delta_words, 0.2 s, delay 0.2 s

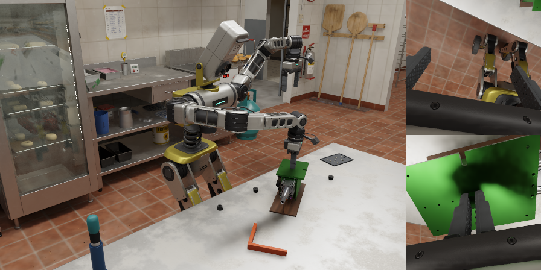R 385 669 1391, -1 100 1, -38 0 -93, 7. L 418 389 1680, 0 100 0, -64 0 -77, 110. Base. Camera 798, 0 35 94, 100 1 0

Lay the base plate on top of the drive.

R left 1 down 2 near 2 tipaway 0 close 7 L right 0 B500500500
